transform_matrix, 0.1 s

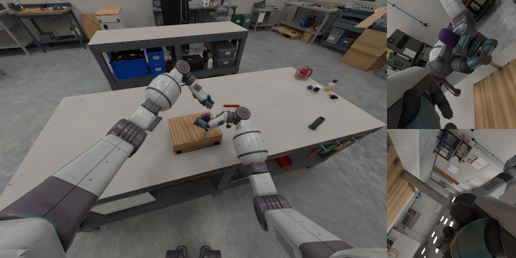R 677 -6 216, 46 89 5, -89 45 9, 0, tips 48 77 128, 30 51 81, 8 50 80. L 791 -85 194, 16 -43 -89, 76 63 -16, 1, tips 24 -43 133, 27 -74 135, 9 -54 93. Base. Head 0 50. Camera 173 0 713, 64 0 -77, 0 -100 0
right matrix: -0.061 -0.886 0.459 0.677 0.087 0.453 0.887 -0.006 -0.994 0.094 0.049 0.216; gripper: 0.000; thumb: 0.048 0.077 0.128; index: 0.030 0.051 0.081; middle: 0.008 0.050 0.080
left matrix: -0.627 0.763 0.158 0.791 0.653 0.625 -0.427 -0.085 -0.424 -0.165 -0.890 0.194; gripper: 0.001; thumb: 0.024 -0.043 0.133; index: 0.027 -0.074 0.135; middle: 0.009 -0.054 0.093
base: 0.000 0.000 0.000
head: -0.001 0.874

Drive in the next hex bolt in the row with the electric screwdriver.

right matrix: -0.049 -0.887 0.459 0.677 0.108 0.452 0.885 -0.005 -0.993 0.093 0.074 0.213; thumb: 0.047 0.080 0.126; index: 0.030 0.059 0.073; middle: 0.007 0.057 0.074
left matrix: -0.627 0.763 0.157 0.791 0.653 0.625 -0.427 -0.085 -0.424 -0.165 -0.890 0.193; index: 0.027 -0.073 0.135
